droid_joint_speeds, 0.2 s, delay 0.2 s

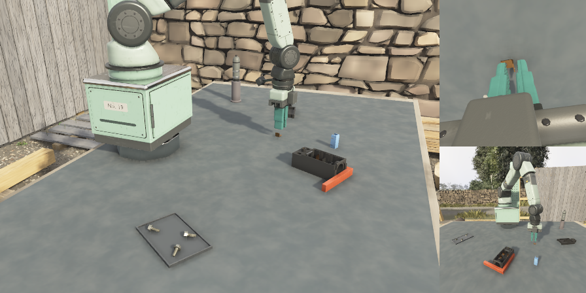R joints -33 53 4 109 -10 17 55, 362 234 47, 0 0 -100, -17 -99 0, 14. Camera 638 -919 476, -36 84 -40, 92 39 -1

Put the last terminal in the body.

[0.01, 0.11, 0.00, -0.02, -0.02, -0.12, -0.04, 0.85]
